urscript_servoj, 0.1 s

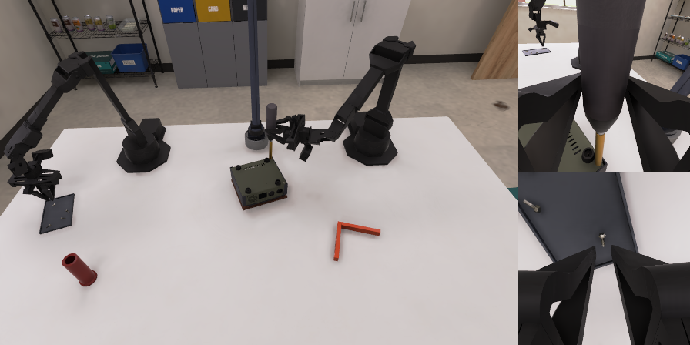R joints -46 10 115 0 55 131, 307 -728 39, 1 -1 -100, 4 -100 1, 14. L joints 50 2 127 105 64 49, 182 49 212, -35 -93 -10, -94 35 1, 35. Camera 974 6 810, -70 0 -71, 2 100 -2
servoj([-0.8080, 0.1673, 2.0109, 0.0024, 0.9534, 2.2896]) # right
rq_move(200) # right
servoj([0.8743, 0.0397, 2.2251, 1.8340, 1.1133, 0.8562]) # left
rq_move(121) # left

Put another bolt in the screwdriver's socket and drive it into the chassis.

servoj([-0.8080, 0.1749, 2.0114, 0.0024, 0.9460, 2.2947]) # right
rq_move(160) # left
